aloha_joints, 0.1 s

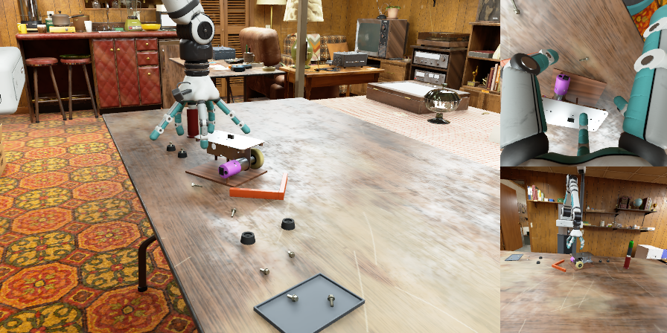R joints -18 39 109 0 32 -65, 535 153 135, 0 0 -100, 14 99 0, 118, tips 0 -70 147, 113 -36 129, 39 53 147, -39 53 147, -113 -37 129. Torso joints 755. Base. Camera 230 -858 437, 38 86 -35, 92 -40 0
[-0.308, 0.682, 1.908, 0.003, 0.552, -1.127, 0.75, 0.000, -0.070, 0.147, 0.113, -0.036, 0.129, 0.039, 0.053, 0.147, -0.039, 0.053, 0.147, -0.113, -0.037, 0.129, 0.755, 0.000, 0.000, 0.000]

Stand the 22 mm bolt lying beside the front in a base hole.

[-0.315, 0.722, 1.870, 0.003, 0.550, -0.963, 0.64, 0.000, -0.063, 0.147, 0.112, -0.036, 0.130, 0.032, 0.044, 0.147, -0.032, 0.044, 0.147, -0.113, -0.037, 0.129, 0.755, 0.000, 0.000, 0.000]
